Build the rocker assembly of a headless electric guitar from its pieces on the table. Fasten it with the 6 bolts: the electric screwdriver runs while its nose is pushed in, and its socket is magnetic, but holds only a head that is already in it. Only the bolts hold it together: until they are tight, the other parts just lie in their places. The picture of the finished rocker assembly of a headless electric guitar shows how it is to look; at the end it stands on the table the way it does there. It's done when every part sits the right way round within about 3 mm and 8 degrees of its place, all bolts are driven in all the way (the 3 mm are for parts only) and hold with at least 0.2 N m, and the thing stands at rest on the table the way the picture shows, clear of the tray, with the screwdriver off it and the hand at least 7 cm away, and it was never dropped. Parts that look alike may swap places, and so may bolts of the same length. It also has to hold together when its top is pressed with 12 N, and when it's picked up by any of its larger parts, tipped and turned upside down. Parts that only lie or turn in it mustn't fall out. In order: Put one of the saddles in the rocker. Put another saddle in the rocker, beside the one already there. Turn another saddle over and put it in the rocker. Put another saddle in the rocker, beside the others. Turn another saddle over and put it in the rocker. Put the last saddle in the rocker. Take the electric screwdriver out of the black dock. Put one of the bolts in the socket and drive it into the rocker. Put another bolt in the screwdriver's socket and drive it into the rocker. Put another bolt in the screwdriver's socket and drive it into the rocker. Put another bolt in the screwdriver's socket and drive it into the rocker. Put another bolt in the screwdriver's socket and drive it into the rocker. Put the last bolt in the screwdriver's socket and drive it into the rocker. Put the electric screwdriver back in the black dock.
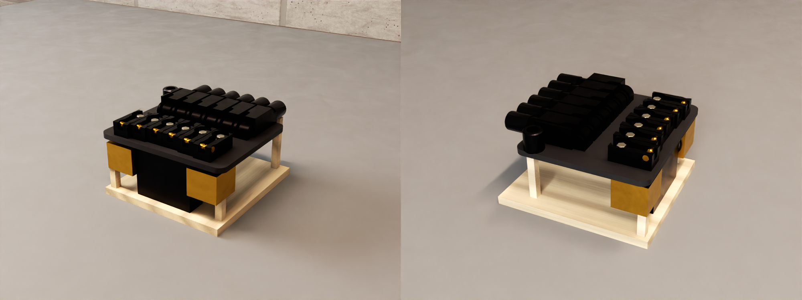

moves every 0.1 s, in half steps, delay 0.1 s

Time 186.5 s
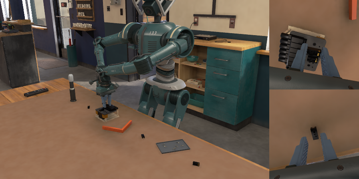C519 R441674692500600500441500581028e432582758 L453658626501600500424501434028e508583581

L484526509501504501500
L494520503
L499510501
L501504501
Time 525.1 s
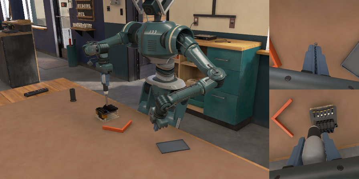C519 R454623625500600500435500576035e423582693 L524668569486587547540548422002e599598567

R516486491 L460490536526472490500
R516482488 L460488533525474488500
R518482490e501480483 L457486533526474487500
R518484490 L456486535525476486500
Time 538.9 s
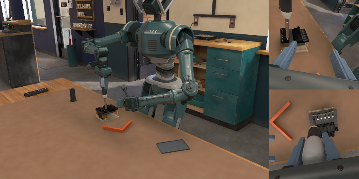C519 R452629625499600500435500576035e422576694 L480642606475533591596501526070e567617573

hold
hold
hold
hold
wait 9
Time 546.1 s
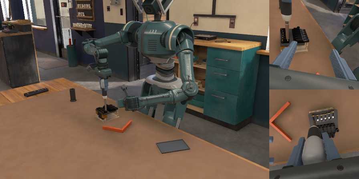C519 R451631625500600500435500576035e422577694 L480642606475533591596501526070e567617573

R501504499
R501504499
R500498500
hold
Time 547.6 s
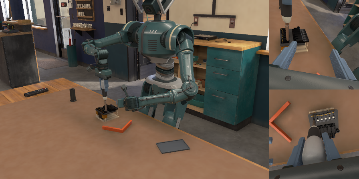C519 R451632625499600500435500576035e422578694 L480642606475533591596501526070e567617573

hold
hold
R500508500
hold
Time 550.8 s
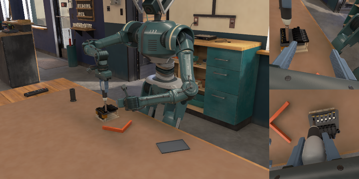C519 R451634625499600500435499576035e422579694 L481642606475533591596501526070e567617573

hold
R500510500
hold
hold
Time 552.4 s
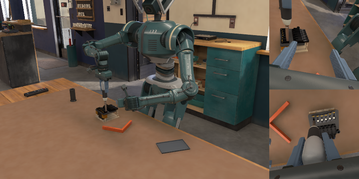C519 R452634625498600501434498575035e425585693 L481641606475533591596501526070e567617573

R497508503
hold
hold
R500510500
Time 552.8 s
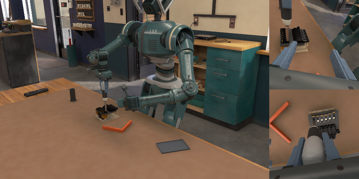C519 R452634625499600500435499576035e430597694 L481642606475533591596501526070e567617573

R500508500
R500506500e497494503
R501498499
R501490499e489482499
R500482500e486474499
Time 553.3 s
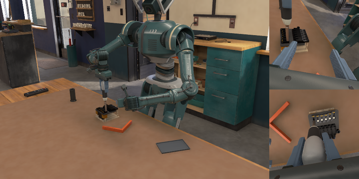C519 R452634625499600500435499576035e429596694 L480641606475533591596501526070e567617573

R499470501e482464500
R492464510e478454509
R480466526e472446525
R465464542
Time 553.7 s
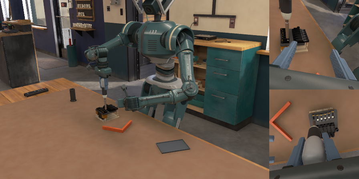C519 R451629626499600500435500576035e425589695 L481642606475533591596501526070e567617573

R452466560
R444466572e476458584
R444468578e480450591
R442466579
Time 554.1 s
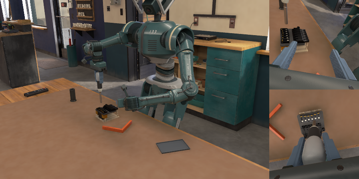C519 R442622637500600499435500576035e420581708 L480642606475533591596501526070e567617573

R441470578
R438476580
R436480582
R436482582
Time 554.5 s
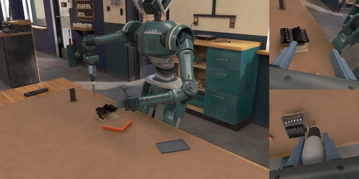C519 R429616654500600499435500576035e419574728 L480642606475533591596501526070e567617573

R435482580
R434484579
R434492579
R432498580
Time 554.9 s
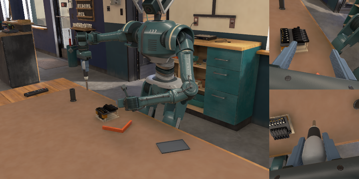C519 R415612671500600499435500576035e423570745 L480642606475533591596501526070e567617573

R431500581
R431502581
R434506582
R435510580
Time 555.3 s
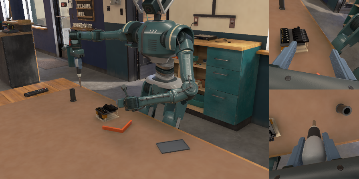C519 R401613688500600499435500576035e429567758 L480642606475533591596501526070e567617573

R435510580
R441514578
R448520568
R461530552
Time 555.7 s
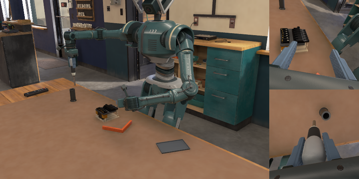C519 R387615705500600499435500576035e434566764 L480642606475533591596501526070e567617573

R476542530
R488550514
R496554501
R499556499
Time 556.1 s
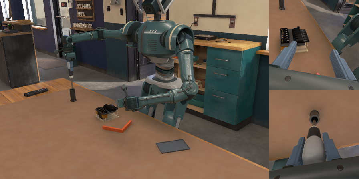C519 R381624713499600500435500576035e435566766 L480642606475533591596501526070e567617573

R499560499
R499558501
R500552500
R500540500
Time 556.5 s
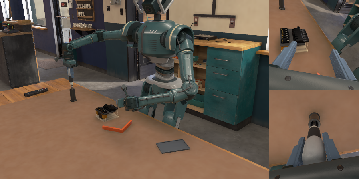C519 R381637713499600500435500576035e434569764 L480642606475533591596501526070e567617573

R501526499
R501514499
R500504500
hold
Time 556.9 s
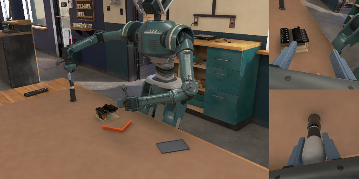C519 R381644713499600499435500576035e434571764 L480642606475533591596501526070e567617573

hold
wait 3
R500500500
R503502500
R503506500
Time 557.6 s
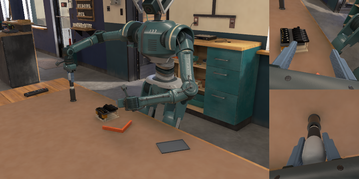C519 R381644713499600500435500576035e434571764 L480642606475533591596501526070e567617573

R501506501
R501508501
R501508501
R501508501
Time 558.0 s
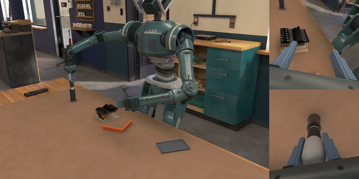C519 R381646713499600499435500576035e434571764 L480642606475533591596501526070e567617573

R503508503
R501496501
hold
hold
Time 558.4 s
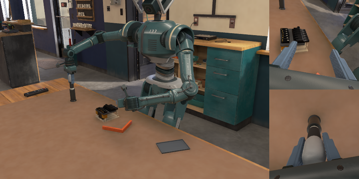C519 R381647713499600499435500576035e434571764 L480642606475533591596501526070e567617573

hold
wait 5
R504500502501500499517
hold
R501500501
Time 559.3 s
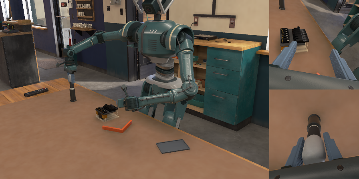C519 R381646713499600500435500576043e434571764 L480642606475533591596501526070e567617573

hold
R499498499
R500488500
R500472500
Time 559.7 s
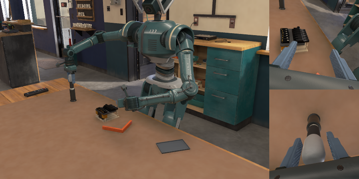C519 R381646713499600500435500576052e434571764 L480642606475533591596501526070e567617573

R499454499
R499438496
R500426497
R500422500
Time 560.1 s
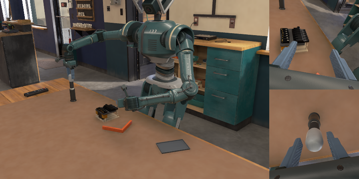C519 R381635713499600500435500576052e435569765 L480642606475533591596501526070e567617573

R500426500
R497438500
R497460500
R497478500
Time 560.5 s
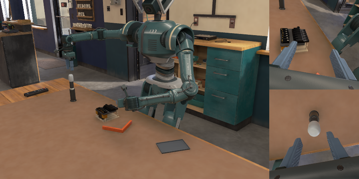C519 R381621713499600500435500576052e435566766 L480642606475533591596501526070e567617573

hold
hold
hold
R500500500
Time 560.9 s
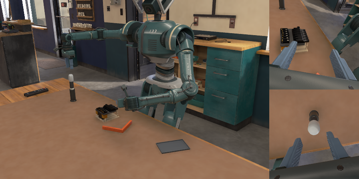C519 R381619713499600500435500576052e435566765 L480642606475533591596501526070e567617573

hold
hold
hold
hold
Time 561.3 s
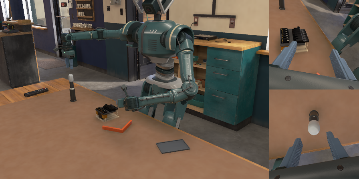C519 R381619713499600500435500576052e435566765 L480642606475533591596501526070e567617573

hold
hold
hold
hold
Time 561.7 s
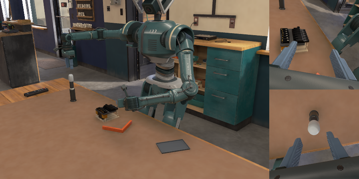C519 R381619713499600500435500576052e435566765 L480642606475533591596501526070e567617573

done
